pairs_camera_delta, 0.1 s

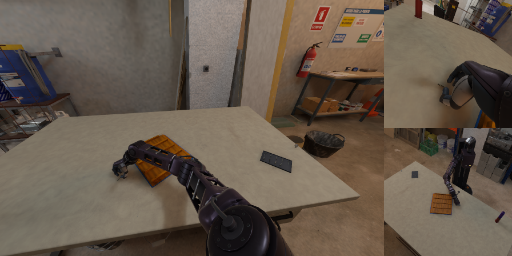R -350 239 639, -13 95 28, -91 -22 34, 6, tips 15 26 90, 15 53 92, 5 37 62, -8 33 55, -18 33 50. Base. Head -54 33. Camera 553, 0 -84 -54

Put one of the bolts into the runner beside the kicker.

position x=+0 y=+3 z=+0 rotation rx=+0.0 ry=+0.3 rz=+0.1 grip=-1 thumb thumb_x=+0 thumb_y=+1 thumb_z=+1 index index_x=+0 index_y=+0 index_z=+0 middle middle_x=+0 middle_y=+0 middle_z=+0 ring ring_x=+0 ring_y=+0 ring_z=+0 little little_x=+0 little_y=+0 little_z=+0 | base forward=+0 left=+0 turn_left=+0.0 | head pan=+0.1 tilt=+0.0
